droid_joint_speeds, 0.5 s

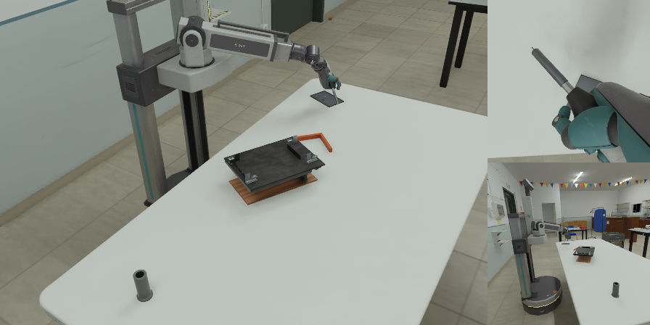R joints -34 77 49 23 -46 159, 565 418 124, 60 74 -31, -34 -11 -93, 0, tips 36 65 101, 19 31 74, 6 29 74, -8 26 68, -21 27 68. Torso joints 675. Base. Camera 1379 -1503 1103, -49 66 -57, 82 56 -4

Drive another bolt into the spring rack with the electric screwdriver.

[0.40, 0.10, -0.020, 0.18, -0.18, 0.02, 1.00, 0.000, 0.000, 0.000, 0.000, 0.000, 0.000, 0.000, 0.000, 0.000, 0.000, 0.000, 0.000, -0.001, 0.000, 0.002, 0.000, 0.000, 0.000, 0.000]
